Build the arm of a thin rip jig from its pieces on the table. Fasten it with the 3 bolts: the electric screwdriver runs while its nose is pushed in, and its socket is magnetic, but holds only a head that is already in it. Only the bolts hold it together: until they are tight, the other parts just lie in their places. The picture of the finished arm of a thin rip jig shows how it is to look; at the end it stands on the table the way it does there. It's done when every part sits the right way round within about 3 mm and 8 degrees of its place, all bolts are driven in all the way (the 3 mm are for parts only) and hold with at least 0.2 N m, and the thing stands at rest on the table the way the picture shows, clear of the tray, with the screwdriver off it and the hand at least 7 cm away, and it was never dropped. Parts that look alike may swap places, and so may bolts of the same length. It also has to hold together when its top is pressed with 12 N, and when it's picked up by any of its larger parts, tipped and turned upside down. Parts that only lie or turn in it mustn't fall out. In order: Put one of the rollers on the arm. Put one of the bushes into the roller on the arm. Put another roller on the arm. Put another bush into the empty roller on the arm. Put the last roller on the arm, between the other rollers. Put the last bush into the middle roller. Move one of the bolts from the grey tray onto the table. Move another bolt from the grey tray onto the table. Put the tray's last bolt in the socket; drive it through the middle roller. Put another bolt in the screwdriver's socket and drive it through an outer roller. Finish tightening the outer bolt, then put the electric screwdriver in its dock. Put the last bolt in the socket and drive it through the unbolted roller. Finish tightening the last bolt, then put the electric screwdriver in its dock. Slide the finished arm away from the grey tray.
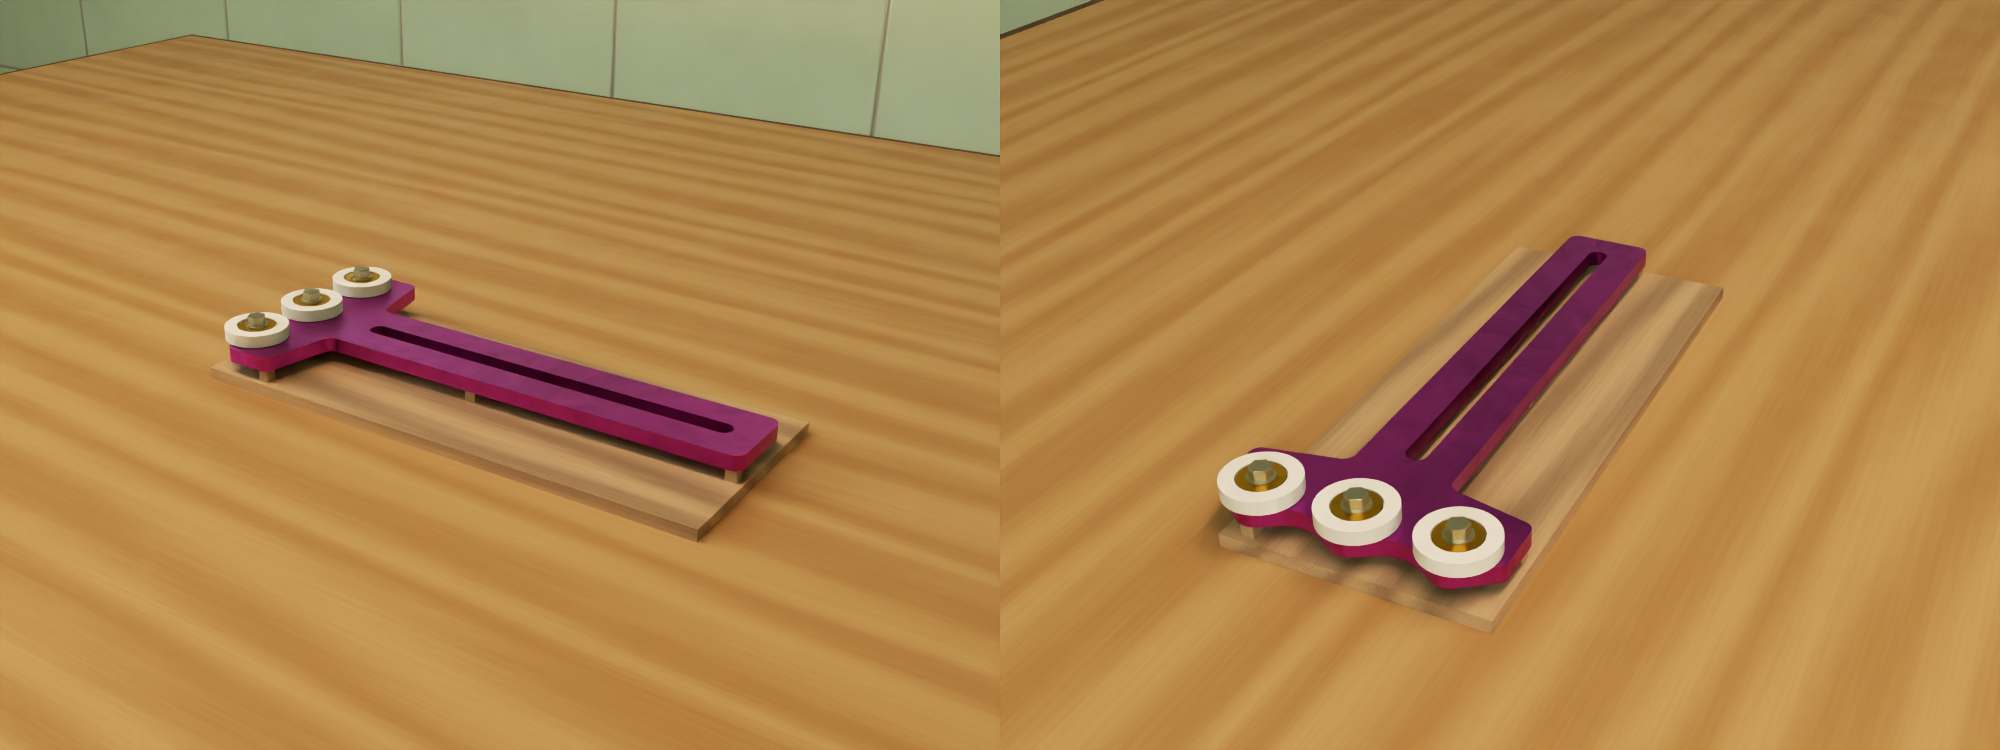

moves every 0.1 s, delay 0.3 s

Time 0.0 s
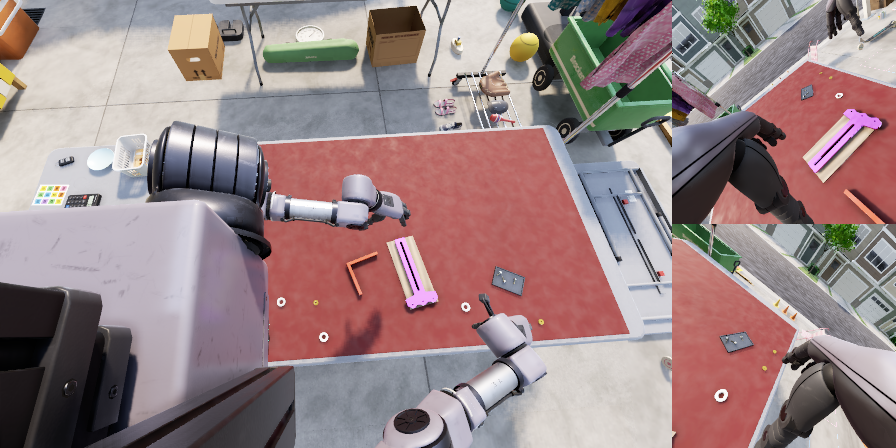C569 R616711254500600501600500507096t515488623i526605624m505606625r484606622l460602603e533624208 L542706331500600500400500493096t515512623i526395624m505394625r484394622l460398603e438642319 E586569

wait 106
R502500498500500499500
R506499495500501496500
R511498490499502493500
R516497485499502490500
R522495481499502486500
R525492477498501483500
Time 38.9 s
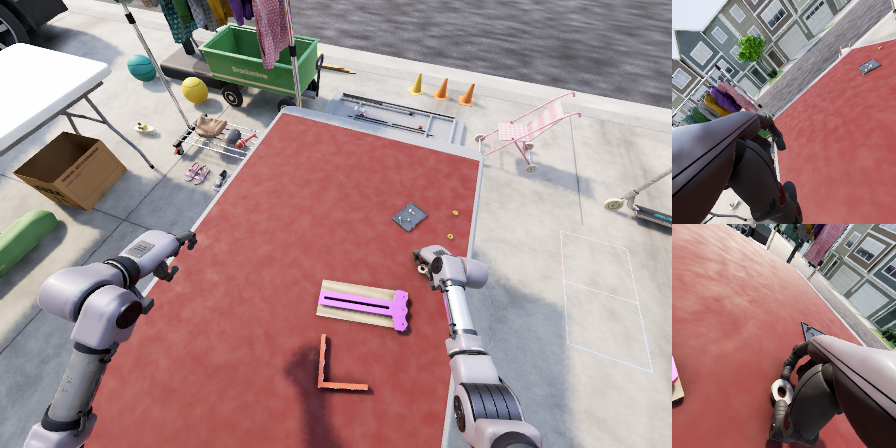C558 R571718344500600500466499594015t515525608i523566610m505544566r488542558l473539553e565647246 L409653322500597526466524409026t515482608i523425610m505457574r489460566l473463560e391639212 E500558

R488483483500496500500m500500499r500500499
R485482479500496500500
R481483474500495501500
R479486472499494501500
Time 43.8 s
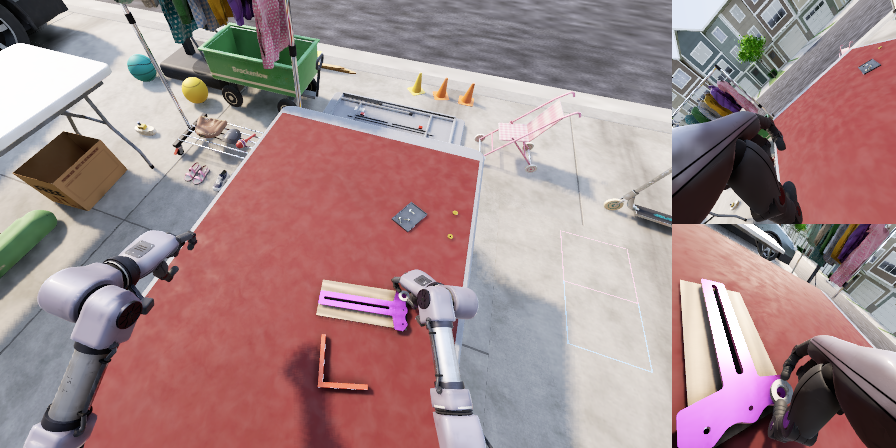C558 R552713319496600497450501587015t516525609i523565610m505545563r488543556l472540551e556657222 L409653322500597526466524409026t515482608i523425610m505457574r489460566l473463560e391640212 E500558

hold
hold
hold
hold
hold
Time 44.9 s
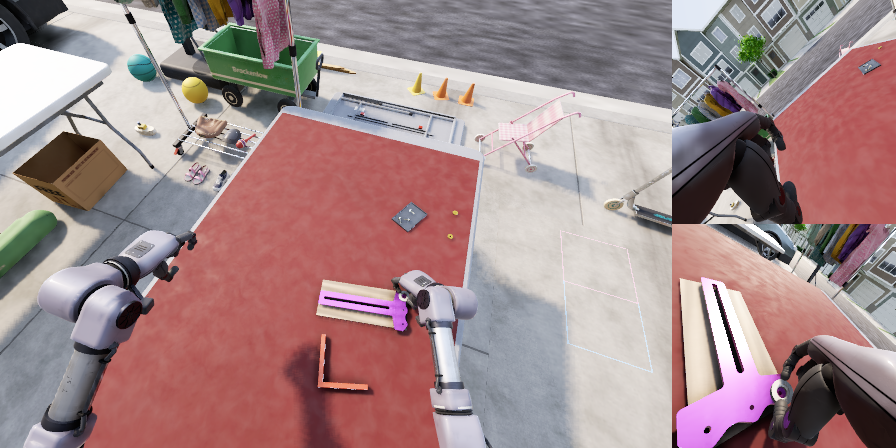C558 R552714319496600497450500587015t516525609i523566610m505545563r488543556l472540551e556657222 L409653322500597526466524409026t515482608i523425610m505457574r489460566l473463560e391639212 E500558

Rt500499500m500500506r500499505l501498505
Rt500501500m500500506r500499505l501498506
Rm500500506r500499505
R500501500m500499505r500499505l500500503
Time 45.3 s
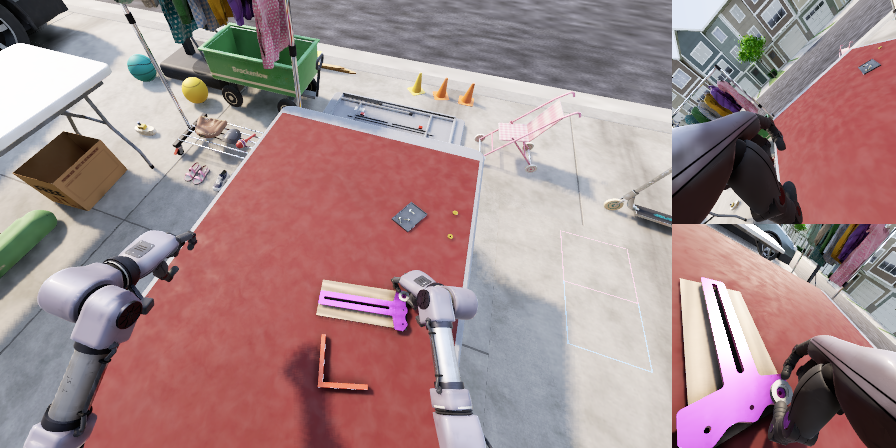C558 R552714319496600497450500587018t515523609i523568610m505545564r488542557l472540552e556657222 L409653322500597526466524409026t515482608i523425610m505457574r489460566l473463560e391639212 E500558

R500502500
R500503500
Rm500500501
hold
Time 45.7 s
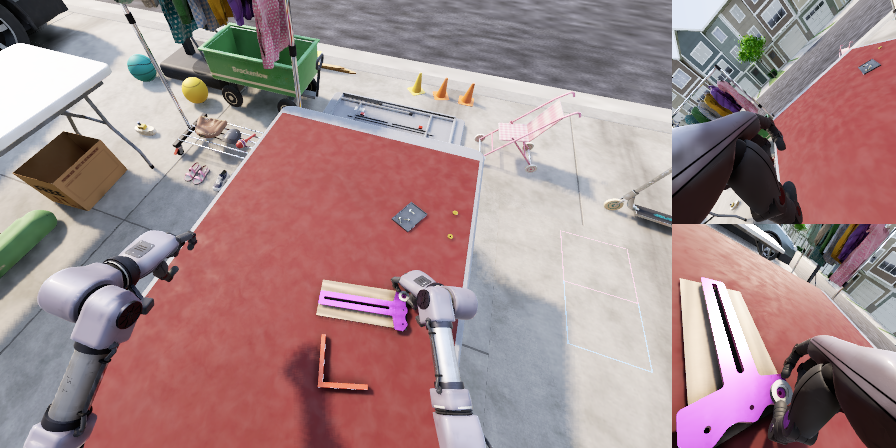C558 R552714319496600497450500587018t515524609i523569610m505544572r489541564l473538558e556657222 L409653322500597526466524409026t515482608i523425610m505457574r489460566l473463560e391639212 E500558

Rt500498500i500502500
Rt500496500i500504500
hold
hold
hold
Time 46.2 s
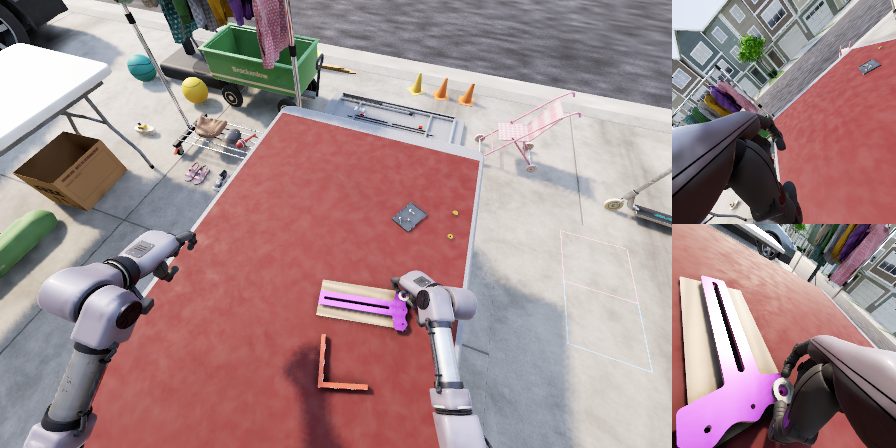C558 R552715319496600497450500587019t515523609i523570610m505544574r489540566l473538559e556657222 L409653322500597526466524409026t515482608i523425610m505457574r489460566l473463560e391639212 E500558

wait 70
R500499500
R500497500
R502494501
R505492502
R511491504
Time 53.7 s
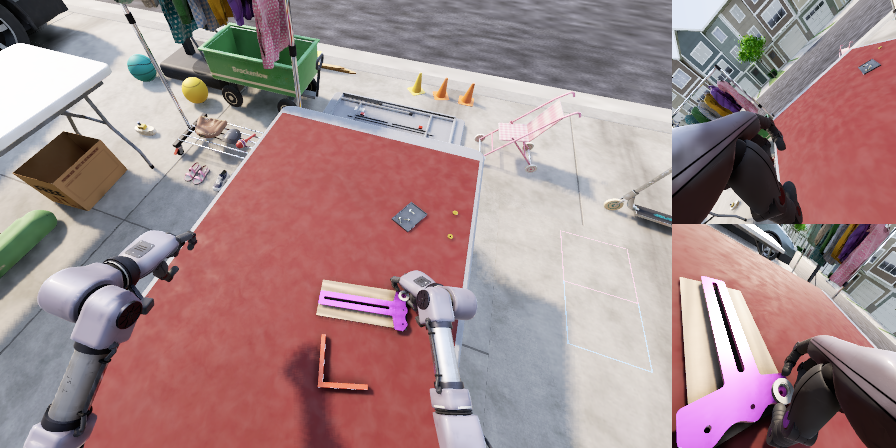C558 R552714319496600497450500587023t515520609i523573610m505544574r489540566l473538559e556657222 L409653322500597526466524409026t515482608i523425610m505457574r489460566l473463560e391639212 E500558

R516490506500501500500
R523489509
R528489511501501499500t500503500i500497500
R534490513t500504500
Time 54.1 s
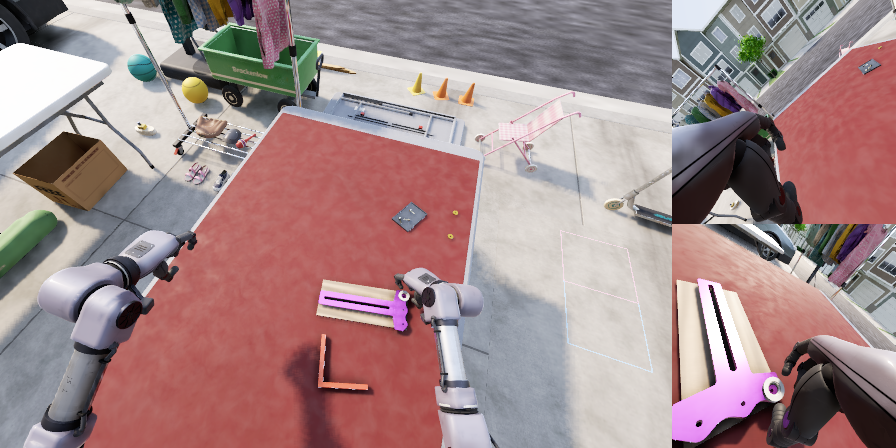C558 R557709315496600497451501587023t515520609i523573610m505544574r489540566l473538559e559655218 L411651318500597526466524409026t515482608i523425610m505457574r489460566l473463560e392638209 E500558

R538492514t500506499i499494498m500500499r500500499
R543493517501501499500t501512496i499489495m500500497r500500497l500500498
R544493517t502517494i499484492
R541493516501501499500t502515495i499487494m500500497r500500497l500500497
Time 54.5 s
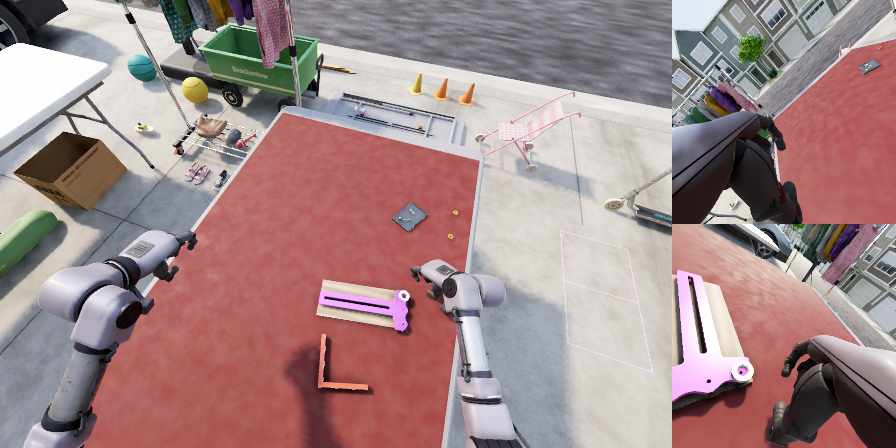C558 R570705321497600498452500588019t515523609i523570610m505544574r489540566l473538559e569653221 L411651318500597526466524409026t515482608i523425610m505457574r489460566l473463560e392638209 E500558

R540494516501502499500t499492503i501508505m500500502r500499503l500500502
R536494514m500500503
R531494512i501511505r500500503
R525496510501501499500
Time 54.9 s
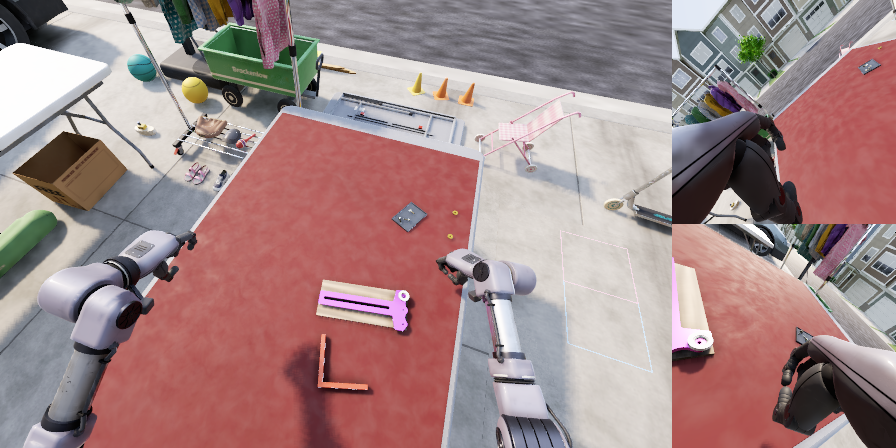C558 R587704333498600499453500588000t517540603i522554603m505544571r489540562l473538557e581649234 L409653322500597526466524409026t515482608i523425610m505457574r489460566l473463560e391639212 E500558

R520497508
R514498504
R508499502
R503500501
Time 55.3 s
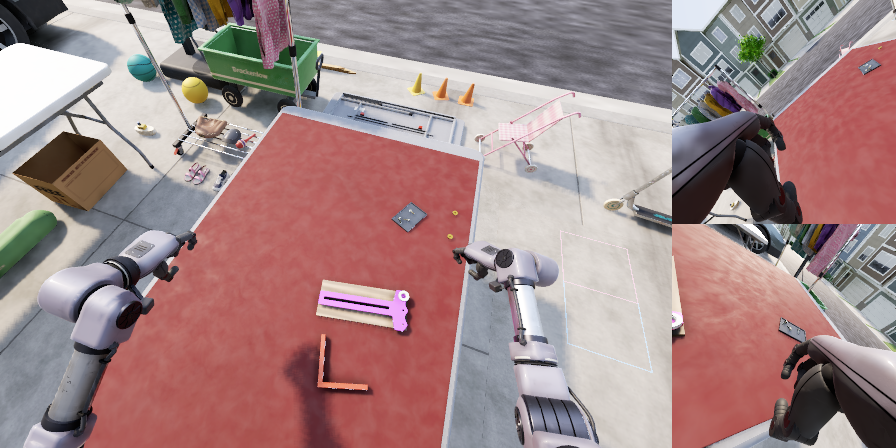C558 R599702338499600500454499589015t515526608i523567610m505544574r489540566l473538559e588643241 L409653322500597526466524409026t515482608i523425610m505457574r489460566l473463560e391639212 E500558

hold
hold
hold
hold
hold
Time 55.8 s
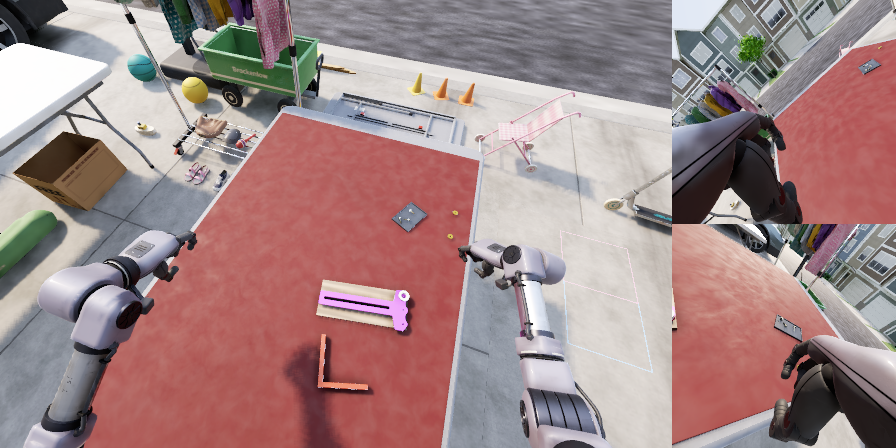C558 R603701339499600500454499589015t515526608i523567610m505544574r489540566l473538559e590641243 L409653322500597526466524409026t515482608i523425610m505457574r489460566l473463560e391639212 E500558

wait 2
B506498501
B520495504
B535491507
B546487509
B551486509
B550486509
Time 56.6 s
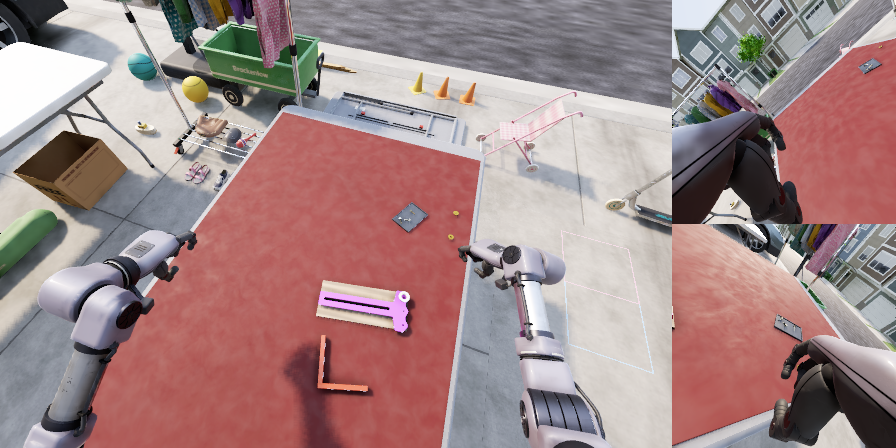C558 R603702340499600500454500589015t515525608i523567610m505544574r489540566l473538559e590641245 L409653322500597526467524409026t515482608i523425610m505457574r489460566l473463560e391639214 E500558

B543488508
B531492506
B516496503
hold
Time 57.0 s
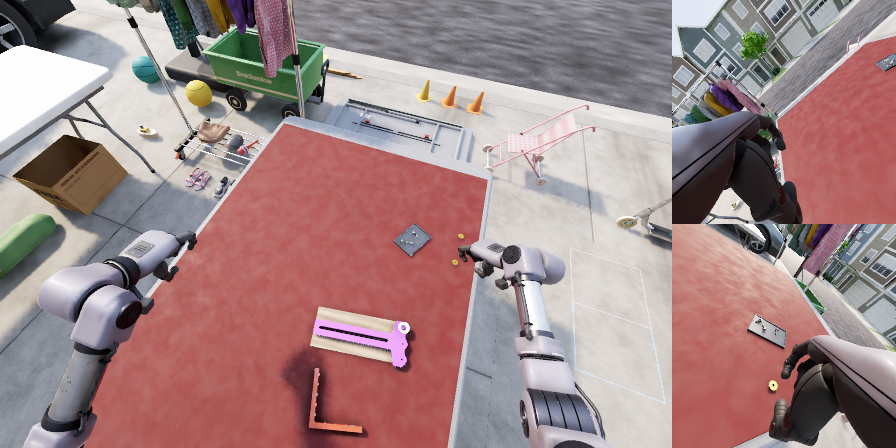C558 R603700337499600500454499589015t515525608i523567610m505544574r489540566l473538559e590640241 L409651319500597526466525409026t515482608i523425610m505457574r489460566l473463560e391638209 E500558

hold
hold
hold
hold
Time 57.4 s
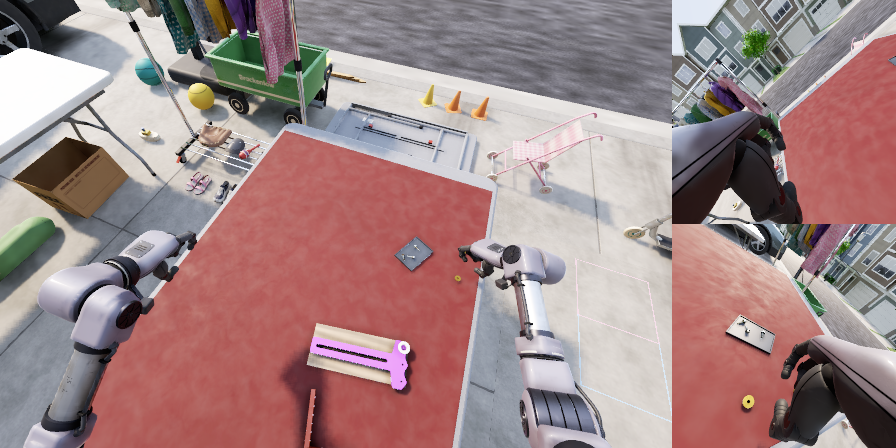C558 R600701334499600500454499589015t515525608i523567610m505544574r489540566l473538559e587642238 L406653317500597526466524409026t515482608i523425610m505457574r489460566l473463560e388640206 E500558

hold
hold
hold
hold
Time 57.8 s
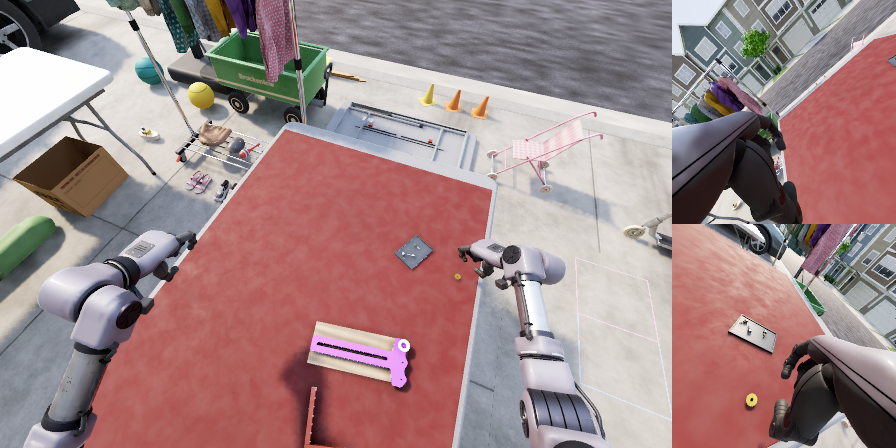C558 R600702334499600500454499589015t515525608i523567610m505544574r489540566l473538559e587642238 L406653317500597526466524409026t515482608i523425610m505457574r489460566l473463560e388640207 E500558

hold
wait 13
R499504499
R498509498
R495517497
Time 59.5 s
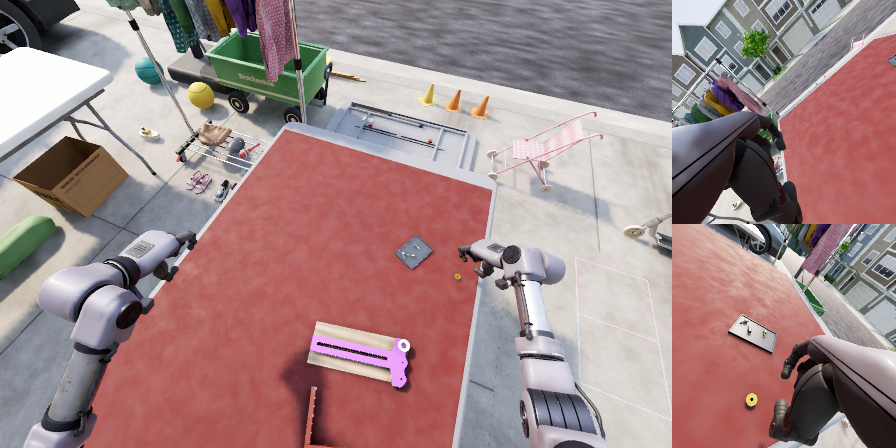C558 R600702334499600500454499589015t515525608i523567610m505544574r489540566l473538559e587642238 L406653317500597526466524409026t515482608i523425610m505457574r489460566l473463560e388640207 E500558

R493524497
R493527497
R495526497
R497521498
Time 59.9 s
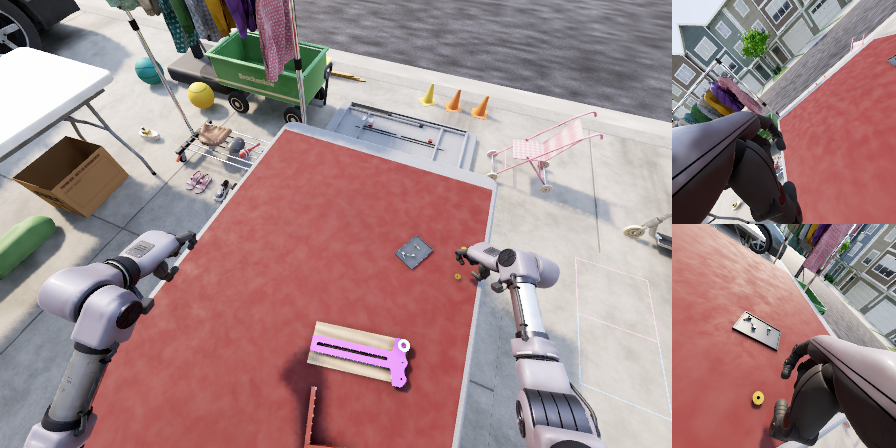C558 R598707333499600500454499589015t515525608i523567610m505544574r489540566l473538559e586642238 L406653317500597526466524409026t515482608i523425610m505457574r489460566l473463560e388640207 E500558

R499515499
R500510500
R500508501
R500506500
